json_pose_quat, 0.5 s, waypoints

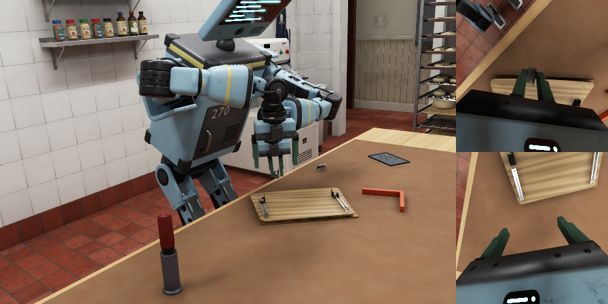R 493 -249 963, 0 1 -100, 72 70 1, 99. L 334 -20 830, 6 5 -100, 80 59 8, 21. Base. Camera 1176 -1210 1352, -64 71 -29, 75 65 -6
{"right": {"position": [0.493, -0.249, 0.963], "rotation": [0.000, 0.390, 0.921, 0.004], "gripper": 0.099}, "left": {"position": [0.334, -0.020, 0.830], "rotation": [0.013, 0.452, 0.891, 0.036], "gripper": 0.021}, "base": [0.000, 0.000, 0.000]}

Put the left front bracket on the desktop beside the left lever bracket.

{"right": {"position": [0.486, -0.290, 0.986], "gripper": 0.107}, "left": {"position": [0.332, -0.109, 0.823], "rotation": [0.018, 0.406, 0.913, 0.040], "gripper": 0.000}}
